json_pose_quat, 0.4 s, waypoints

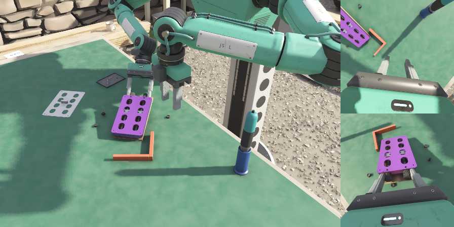R 463 -60 832, 50 52 -69, 72 -69 1, 73. L 561 300 1041, -1 -1 -100, 0 100 -1, 44. Base. Camera 975 887 1527, -46 -66 -59, -82 57 0
{"right": {"position": [0.463, -0.060, 0.832], "rotation": [0.152, -0.844, -0.364, -0.364], "gripper": 0.073}, "left": {"position": [0.561, 0.300, 1.041], "rotation": [0.004, 0.002, -1.000, 0.003], "gripper": 0.044}, "base": [0.000, 0.000, 0.000]}

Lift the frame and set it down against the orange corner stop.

{"right": {"position": [0.482, -0.036, 0.822], "rotation": [0.169, -0.834, -0.365, -0.379], "gripper": 0.063}, "base": [0.000, 0.000, 0.001]}
